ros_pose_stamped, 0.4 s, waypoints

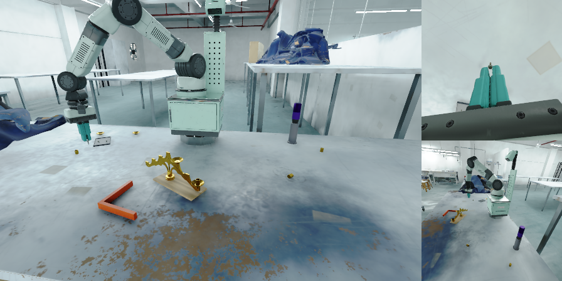R 339 -395 111, 0 0 -100, 84 -54 0, 6. Camera 1032 231 401, -92 -14 -36, -15 99 0
pose: {position: {x: 0.3385, y: -0.3951, z: 0.1109}, orientation: {x: -0.879, y: -0.477, z: -0.002, w: 0.001}}
gripper: {position: 0.0057}

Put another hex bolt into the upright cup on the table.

pose: {position: {x: 0.2800, y: -0.5090, z: 0.0841}, orientation: {x: -0.911, y: -0.412, z: -0.001, w: -0.001}}
gripper: {position: 0.0069}
